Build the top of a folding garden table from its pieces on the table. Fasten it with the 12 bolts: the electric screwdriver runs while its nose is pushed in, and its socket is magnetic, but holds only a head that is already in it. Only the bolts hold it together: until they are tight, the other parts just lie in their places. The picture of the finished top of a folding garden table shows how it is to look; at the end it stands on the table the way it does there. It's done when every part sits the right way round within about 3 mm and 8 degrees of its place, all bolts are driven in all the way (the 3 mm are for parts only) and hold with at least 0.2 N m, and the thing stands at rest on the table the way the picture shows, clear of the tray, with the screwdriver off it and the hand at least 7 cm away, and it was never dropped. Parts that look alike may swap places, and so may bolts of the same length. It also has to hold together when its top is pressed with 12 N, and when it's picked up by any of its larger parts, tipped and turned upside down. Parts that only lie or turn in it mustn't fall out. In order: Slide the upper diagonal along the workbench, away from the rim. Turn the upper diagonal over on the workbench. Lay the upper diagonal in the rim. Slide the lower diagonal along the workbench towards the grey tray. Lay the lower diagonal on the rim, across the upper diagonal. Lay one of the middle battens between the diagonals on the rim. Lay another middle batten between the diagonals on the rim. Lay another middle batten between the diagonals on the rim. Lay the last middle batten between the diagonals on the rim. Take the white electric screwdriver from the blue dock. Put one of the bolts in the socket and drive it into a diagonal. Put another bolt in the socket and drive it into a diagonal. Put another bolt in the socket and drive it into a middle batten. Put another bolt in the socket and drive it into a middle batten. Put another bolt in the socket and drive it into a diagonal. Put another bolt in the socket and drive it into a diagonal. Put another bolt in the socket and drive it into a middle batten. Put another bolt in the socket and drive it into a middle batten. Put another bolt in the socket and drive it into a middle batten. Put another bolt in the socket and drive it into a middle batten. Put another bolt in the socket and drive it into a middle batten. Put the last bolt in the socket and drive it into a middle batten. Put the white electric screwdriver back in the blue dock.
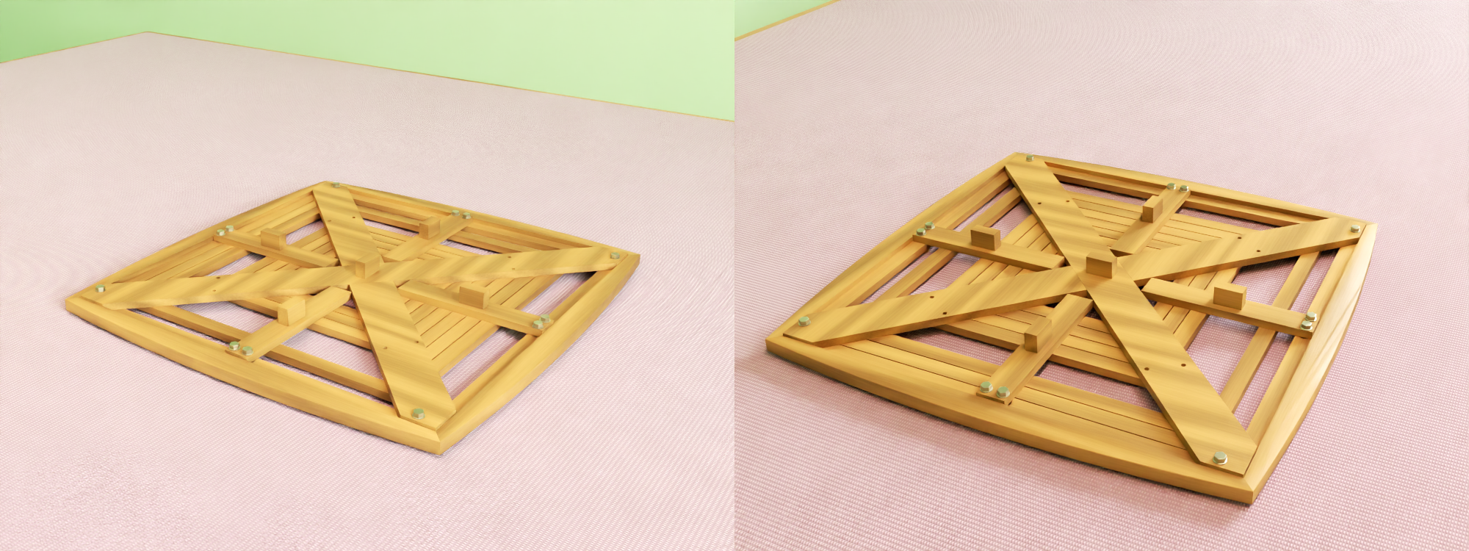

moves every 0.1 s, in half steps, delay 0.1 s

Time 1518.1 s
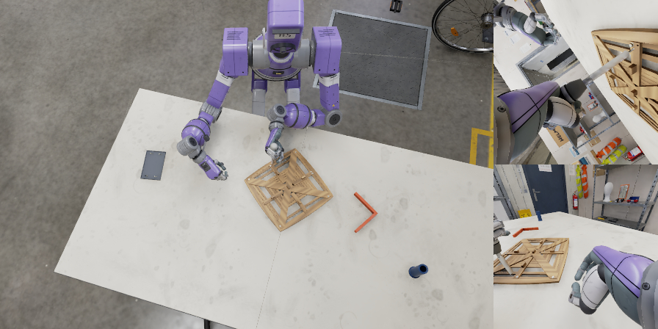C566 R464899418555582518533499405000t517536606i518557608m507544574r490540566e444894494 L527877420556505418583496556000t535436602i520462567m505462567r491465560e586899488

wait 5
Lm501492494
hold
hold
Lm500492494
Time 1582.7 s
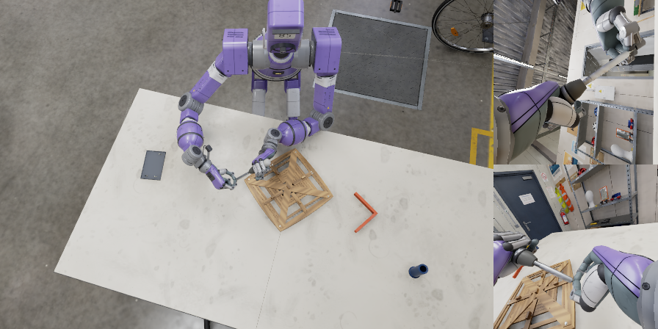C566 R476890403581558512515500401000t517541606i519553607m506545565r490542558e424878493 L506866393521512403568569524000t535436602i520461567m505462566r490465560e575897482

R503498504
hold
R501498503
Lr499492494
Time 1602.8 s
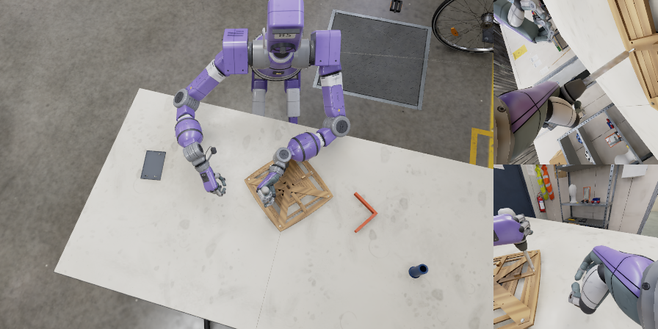C566 R463898398557582499498500400000t518536607i518558608m507543574r490540566e419873495 L512879369525506403597496524000t535436602i520462566m505463566r490465560e587876460

Lr499492494
hold
hold
Li501492491
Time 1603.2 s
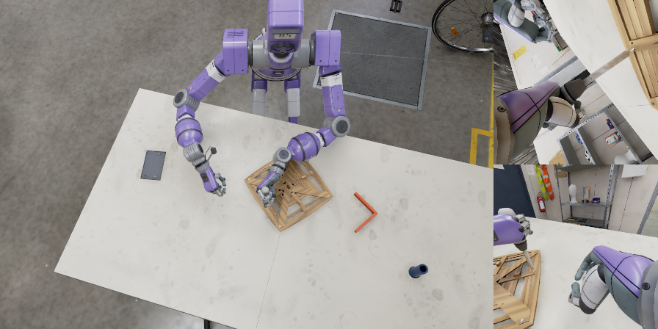C566 R463898398557582499498500400000t518536607i518558608m507543574r490540566e419873495 L512879369524505403597496524000t535436602i520462566m505462566r490465560e587876460

hold
hold
hold
hold
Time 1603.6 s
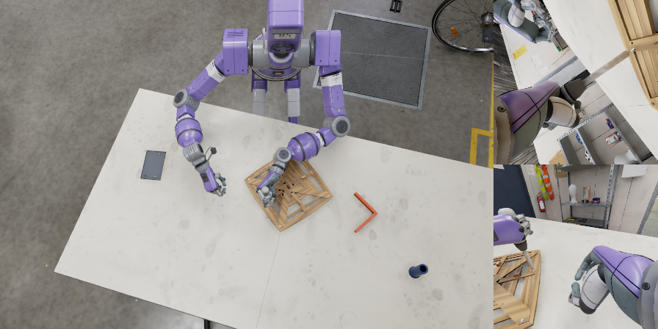C566 R463898398557582499498500400000t518536607i518558608m507543574r490540566e419873495 L512879369524506403597496524000t535436602i520462566m505462566r490465560e587876460

hold
hold
hold
Li500492491r500492494
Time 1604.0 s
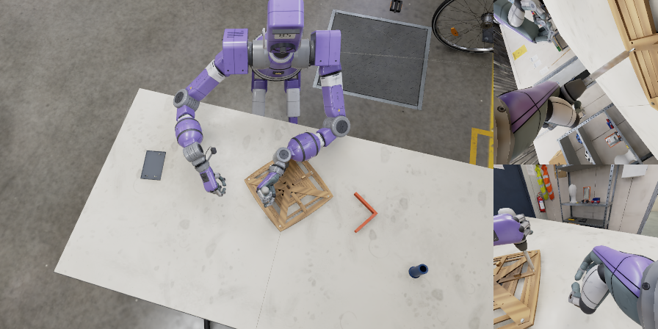C566 R463898398557582499498500400000t518536607i518558608m507543574r490540566e419873495 L512879369524506403597496524000t535436602i520462566m505462566r490465560e587876460

hold
hold
hold
Li501492491
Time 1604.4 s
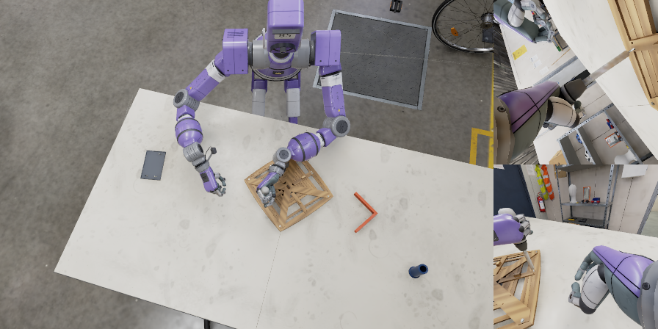C566 R463898398557582499498500400000t518536607i518558608m507543574r490540566e419873495 L512879369524506403597496524000t535436602i520461567m505462566r491465560e587876460

hold
hold
hold
hold
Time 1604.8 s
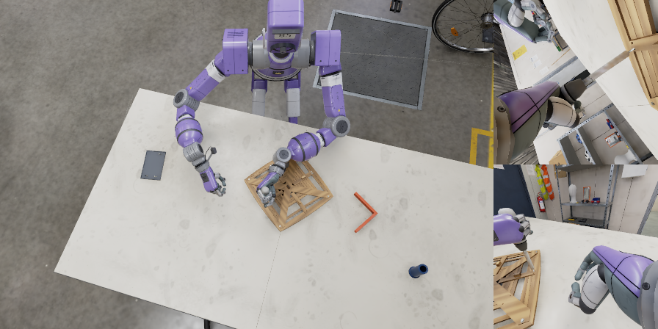C566 R463898398557582499498500400000t518536607i518558608m507543574r490540566e419873495 L512879369524506403597496524000t535436602i520461567m505462566r491465560e587876460

hold
hold
hold
hold
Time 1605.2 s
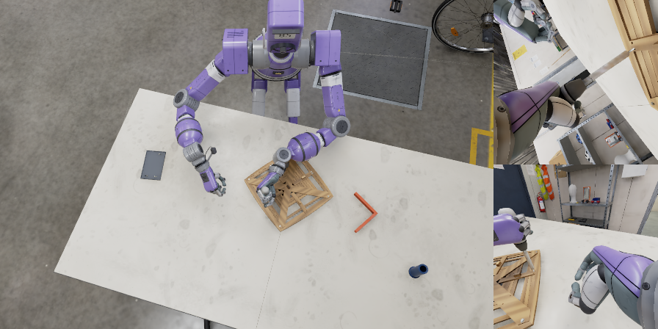C566 R463898398557582499498500400000t518536607i518558608m507543574r490540566e419873495 L512879369524506403597496524000t535436602i520461567m505462566r491465560e587876460

Lm501492493r499492494
hold
hold
hold
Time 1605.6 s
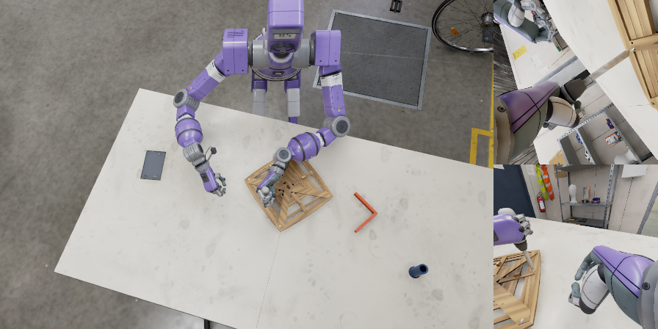C566 R463898398557582499498500400000t518536607i518558608m507543574r490540566e419873495 L512879369524506403597496524000t535436602i520461567m506462566r490465560e587876460

hold
hold
Lm500492494
Li501492491
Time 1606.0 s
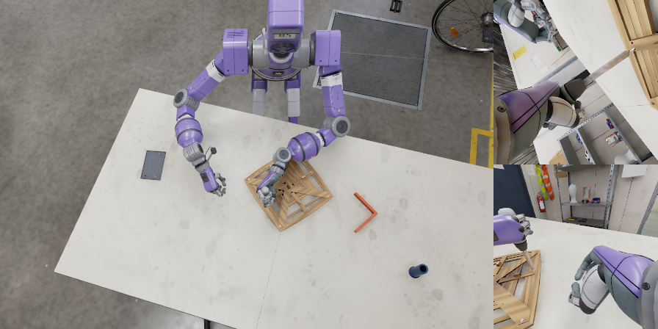C566 R463898398557582499498500400000t518536607i518558608m507543574r490540566e419873495 L512879369524506403597496524000t535436602i520461567m506462566r490465560e587876460

Lm499492494
hold
hold
hold
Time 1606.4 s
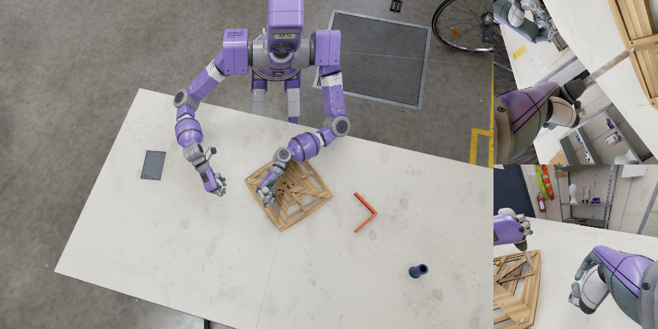C566 R463898398557582499498500400000t518536607i518558608m507543574r490540566e419873495 L512879369524506403597496524000t535436602i520461567m505462566r490465560e587876460

hold
Lm500493493
hold
hold
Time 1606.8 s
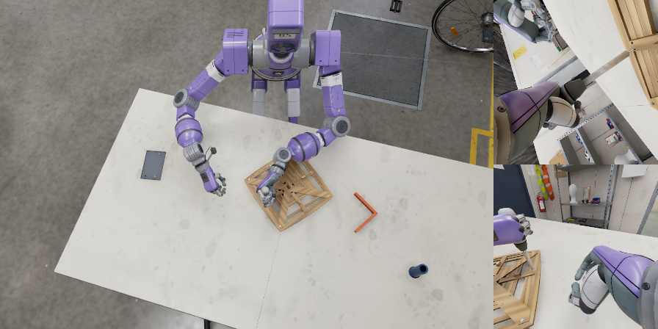C566 R463898398557582499498500400000t518536607i518558608m507543574r490540566e419873495 L512879369524506403597496524000t535436602i520461567m505462566r490465560e587876460

hold
hold
hold
hold
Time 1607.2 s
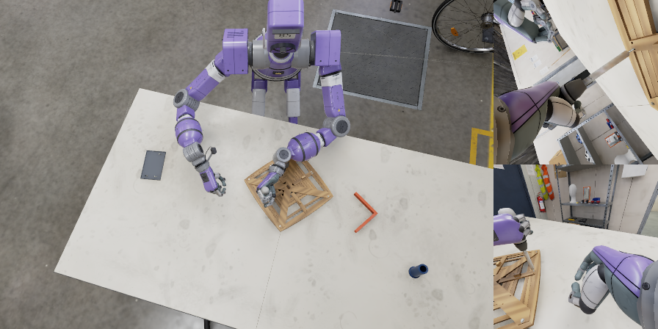C566 R463898398557582499498500400000t518536607i518558608m507543574r490540566e419873495 L512879369524506403597496524000t535436602i520461567m505462566r490465560e587876460

hold
hold
hold
hold
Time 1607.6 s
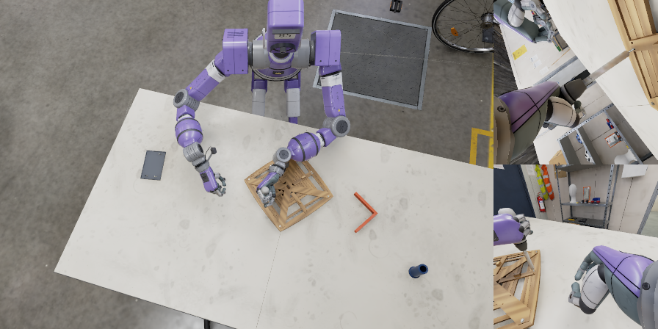C566 R463898398557582499498500400000t518536607i518558608m507543574r490540566e419873495 L512879369524506403597496524000t535436602i520461567m505462566r490465560e587876460

hold
hold
hold
Lr499493493
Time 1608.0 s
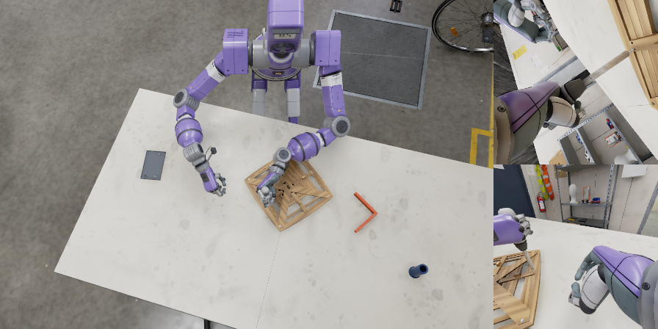C566 R463898398557582499498500400000t518536607i518558608m507543574r490540566e419873495 L512879369524506403597496524000t535436602i520461567m505462566r490465560e587876460

hold
hold
hold
hold
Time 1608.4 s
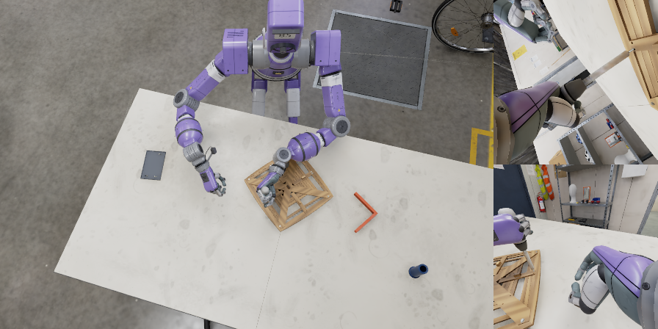C566 R463898398557582499498500400000t518536607i518558608m507543574r490540566e419873495 L512879369524506403597496524000t535436602i520461567m505463566r490465560e587876460

hold
hold
Lm501492494r499492494
hold
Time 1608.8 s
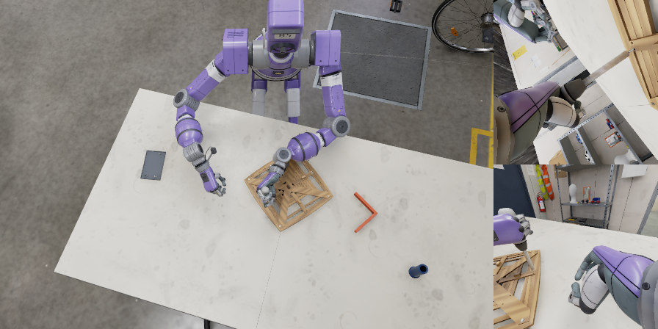C566 R463898398557582499498500400000t518536607i518558608m507543574r490540566e419873495 L512879369524506403597496524000t535436602i520461567m505463566r490465560e587876460

hold
Lm500492494
hold
hold
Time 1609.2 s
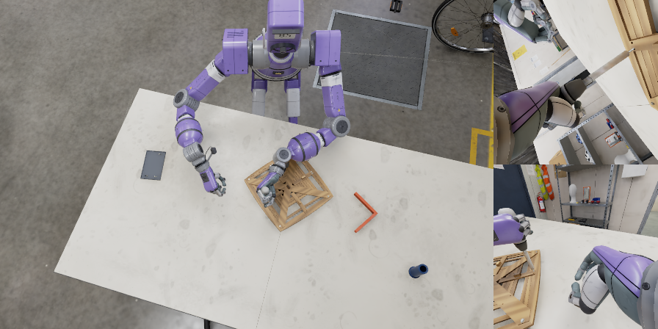C566 R463898398557582499498500400000t518536607i518558608m507543574r490540566e419873495 L512879369524506403597496524000t535436602i520461567m506462566r490465560e587876460

Lr500492494
L501500498
L503500499
L504502497m499492494
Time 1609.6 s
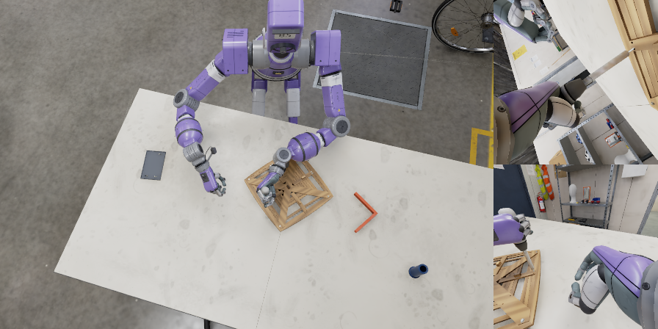C566 R463898398557582499498500400000t518536607i518558608m507543574r490540566e419873495 L512879369524506403597496524000t535436602i520461567m506462566r491465560e587876460

L501504498
hold
L497504501
L497504501
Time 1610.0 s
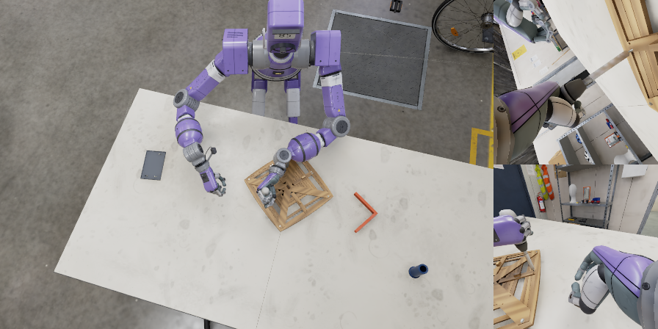C566 R463898398557582499498500400000t518536607i518558608m507543574r490540566e419873495 L512880369525506403597496524000t535436602i520461567m505462567r491465560e587876460

L500506500i501492490
L500506500
Lm500493493
L500500500r499493493
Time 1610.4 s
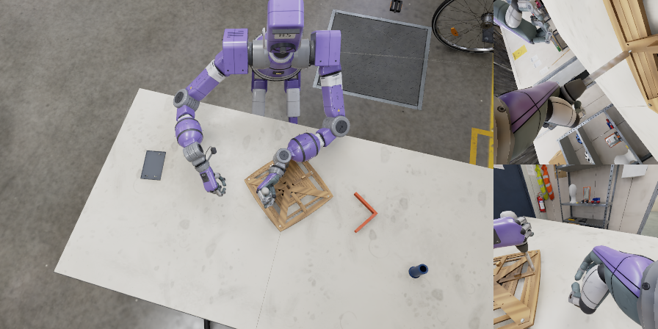C566 R463898398557582499498500400000t518536607i518558608m507543574r490540566e419873495 L512881369524505403597496524000t535436602i520461567m505462567r491465560e587877460

hold
hold
hold
hold
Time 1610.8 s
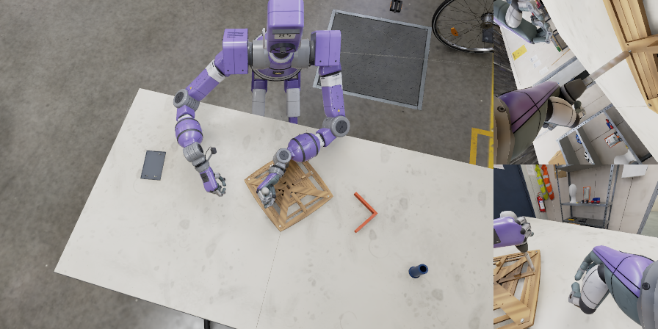C566 R463898398557582499498500400000t518536607i518558608m507543574r490540566e419873495 L512881369524506403597496524000t535436602i520462566m505463566r490465560e587877460

hold
Lr499492494
Li501492491
hold
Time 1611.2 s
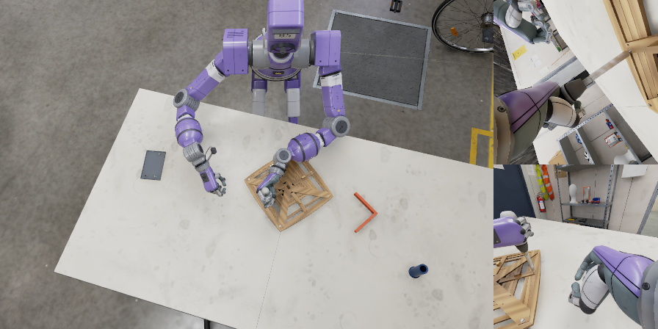C566 R463898398557582499498500400000t518536607i518558608m507543574r490540566e419873495 L512881369524506403597496524000t535436602i520462566m505463566r490465560e587877460

Lm501492494
hold
hold
Lm500492494
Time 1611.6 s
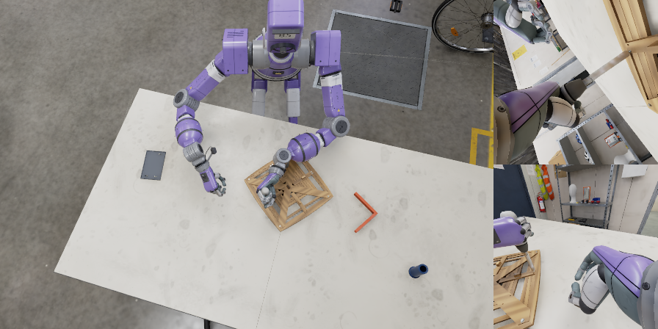C566 R463898398557582499498500400000t518536607i518558608m507543574r490540566e419873495 L512881369524506403597496524000t535436602i520462566m506462566r490465560e587877460

hold
hold
hold
hold
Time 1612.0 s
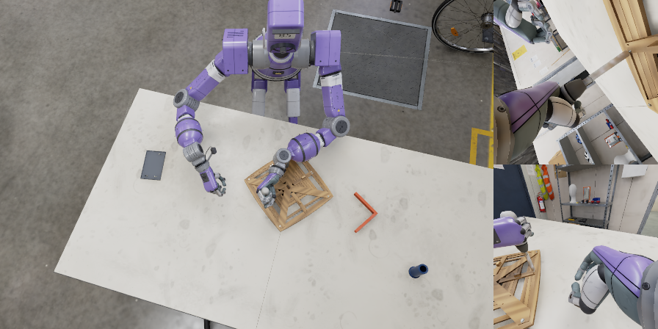C566 R463898398557582499498500400000t518536607i518558608m507543574r490540566e419873495 L512881369524506403597496524000t535436602i520462567m506462566r490465560e587877460

hold
hold
Lm499492494
hold
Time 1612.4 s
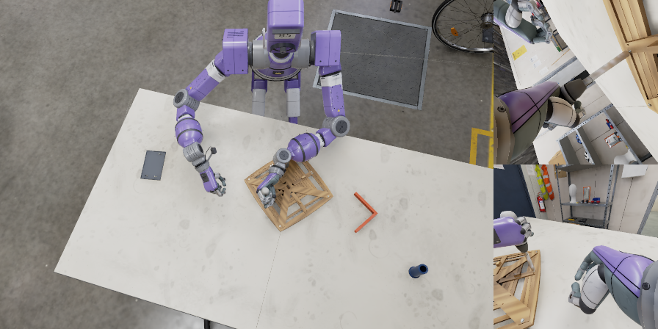C566 R463898398557582499498500400000t518536607i518558608m507543574r490540566e419873495 L512881369524506403597496524000t535436602i520462567m506462566r490465560e587877460

hold
hold
hold
Li500492491
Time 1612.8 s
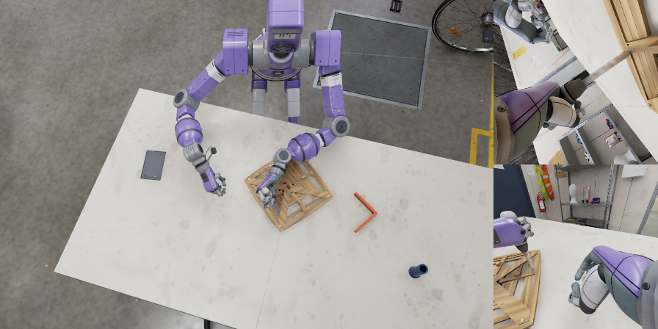C566 R463898398557582499498500400000t518536607i518558608m507543574r490540566e419873495 L512881369524506403597496524000t535436602i520462567m505462566r490465560e587877460

Lr500492494
hold
hold
hold
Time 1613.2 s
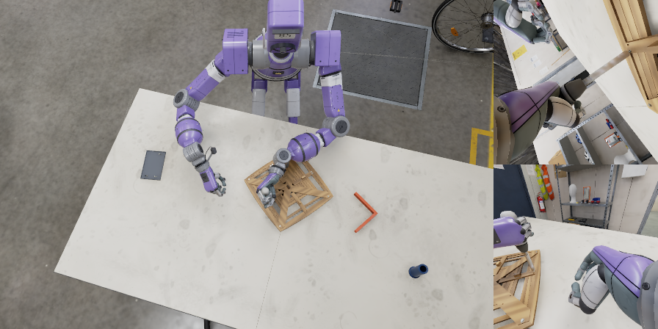C566 R463898398557582499498500400000t518536607i518558608m507543574r490540566e419873495 L512881369524506403597496524000t535436602i520461567m505462566r491465560e587877460

Li501492491m501493493
hold
hold
hold
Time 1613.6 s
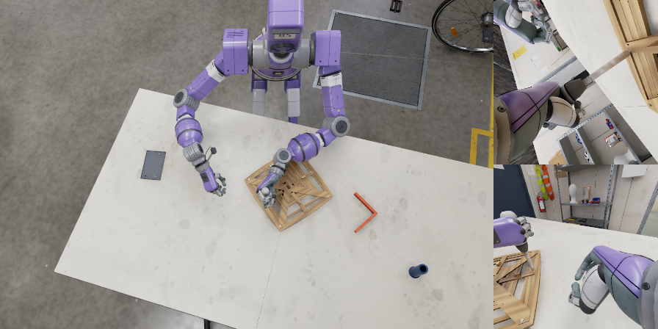C566 R463898398557582499498500400000t518536607i518558608m507543574r490540566e419873495 L512881369524506403597496524000t535436602i520461567m506462566r491465560e587877460

hold
hold
hold
Lr499492494
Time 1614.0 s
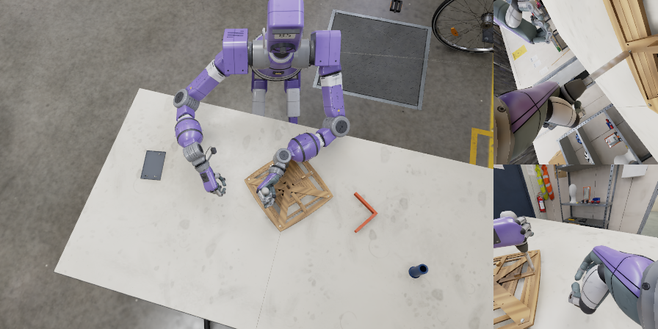C566 R463898398557582499498500400000t518536607i518558608m507543574r490540566e419873495 L512881369524506403597496524000t535436602i520461567m506462566r491465560e587877460

hold
Lm499492494
hold
hold
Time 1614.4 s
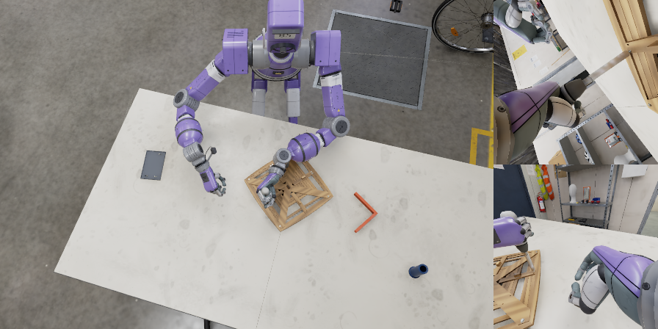C566 R463898398557582499498500400000t518536607i518558608m507543574r490540566e419873495 L512881369524506403597496524000t535436602i520461567m505462566r490465560e587877460

hold
Li501492491
hold
hold
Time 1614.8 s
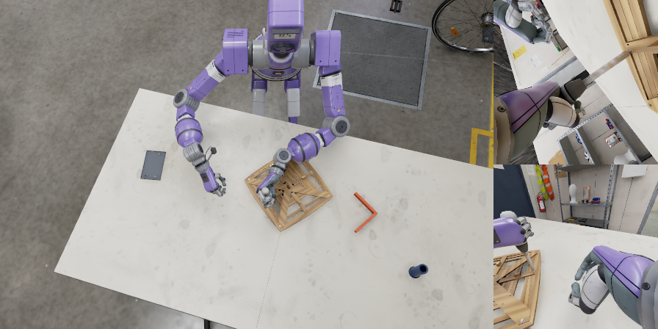C566 R463898398557582499498500400000t518536607i518558608m507543574r490540566e419873495 L512881369524506403597496524000t535436602i520461567m505462566r490465560e587877460

hold
hold
Lm501493493
hold
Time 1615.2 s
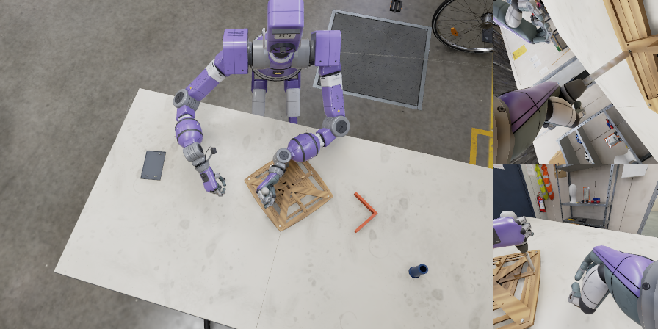C566 R463898398557582499498500400000t518536607i518558608m507543574r490540566e419873495 L512881369524506403597496524000t535436602i520461567m505462566r490465560e587877460

hold
Lr499493493
hold
hold
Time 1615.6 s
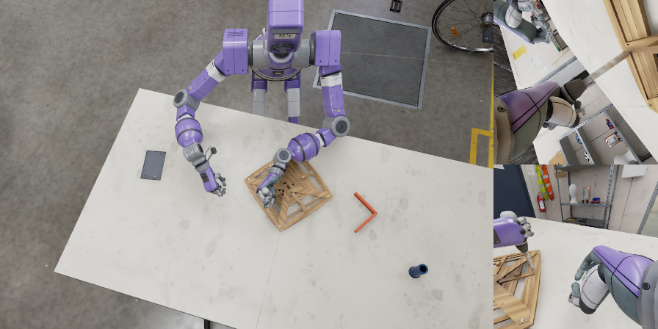C566 R463898398557582499498500400000t518536607i518558608m507543574r490540566e419873495 L512881369524506403597496524000t535436602i520461567m506463566r490465560e587877460

hold
hold
Lm499492494
hold
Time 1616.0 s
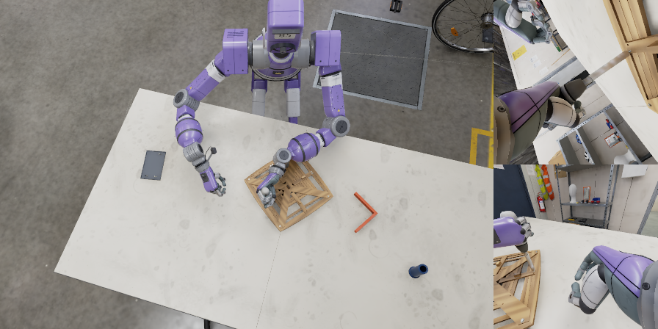C566 R463898398557582499498500400000t518536607i518558608m507543574r490540566e419873495 L512881369524506403597496524000t535436602i520461567m506463566r490465560e587877460

Lr499492494
hold
hold
hold
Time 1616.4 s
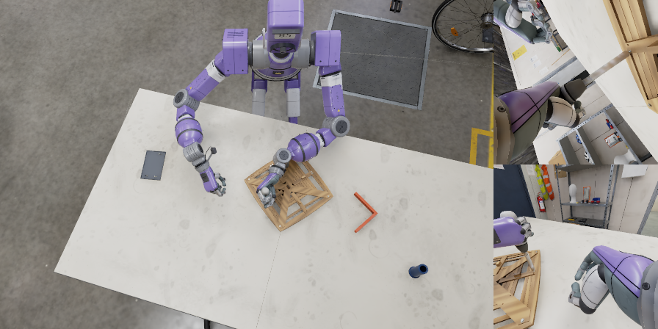C566 R463898398557582499498500400000t518536607i518558608m507543574r490540566e419873495 L512881369524506403597496524000t535436602i520461567m505462566r490465560e587877460

hold
hold
hold
hold
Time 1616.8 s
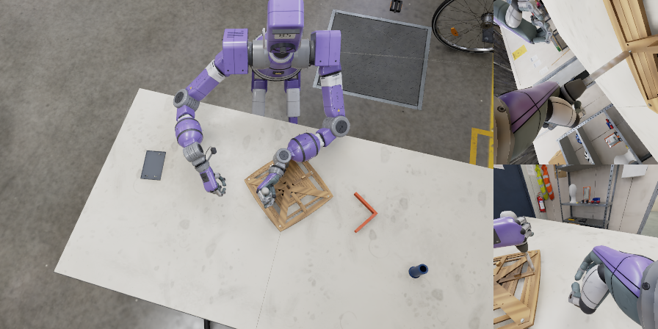C566 R463898398557582499498500400000t518536607i518558608m507543574r490540566e419873495 L512881369524506403597496524000t535436602i520461567m505462566r490465560e587877460

Lm501492494
Lr500492494
hold
hold
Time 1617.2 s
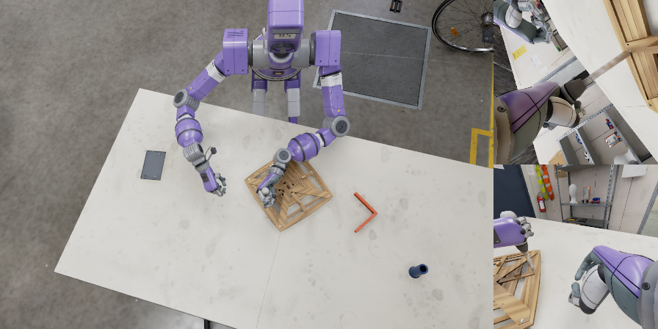C566 R463898398557582499498500400000t518536607i518558608m507543574r490540566e419873495 L512881369524506403597496524000t535436602i520461567m506462566r491465560e587877460

hold
Lm500493493
hold
L499498502
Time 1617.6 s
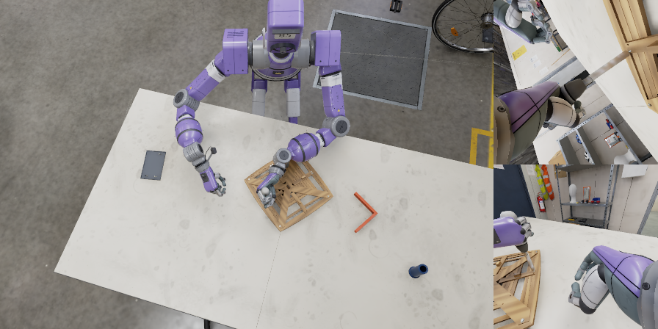C566 R463898398557582499498500400000t518536607i518558608m507543574r490540566e419873495 L512881369524506403597496524000t535436602i520461567m506462566r491465560e587877460

hold
L497500501m499492493
L496500498500500500500
L499500497
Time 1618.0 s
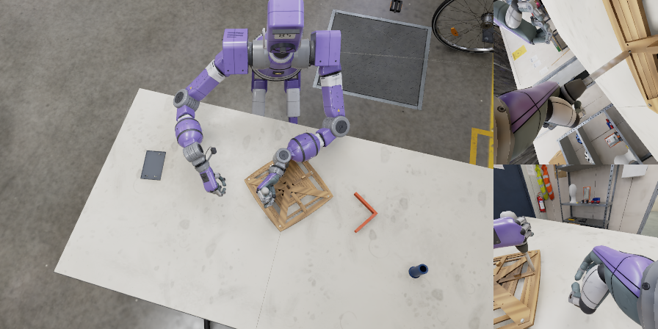C566 R463898398557582499498500400000t518536607i518558608m507543574r490540566e419873495 L512881369524505403597496524000t535436602i520461567m505462566r491465560e586877460

hold
L503500499r499493493
L503500499
L503500499
